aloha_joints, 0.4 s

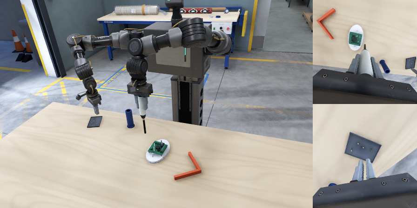R joints 97 66 -124 119 -64 -11 -11, 382 -434 66, 0 0 -100, -48 -88 0, 9. L joints 116 -3 -110 89 -69 26 2, 502 -13 267, 0 0 -100, 0 -100 0, 30. Torso joints 726. Base. Camera 1323 507 865, -75 -40 -52, -43 90 -7
[2.021, -0.057, -1.913, 1.550, -1.206, 0.457, 0.042, 0.27, 1.690, 1.149, -2.158, 2.080, -1.123, -0.184, -0.193, 0.08, 0.726, 0.000, 0.000, 0.000]

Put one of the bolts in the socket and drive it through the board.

[2.009, -0.057, -1.918, 1.555, -1.200, 0.443, 0.047, 0.18, 1.634, 1.129, -2.112, 2.014, -1.116, -0.175, 0.294, 0.09, 0.733, 0.000, 0.000, 0.000]
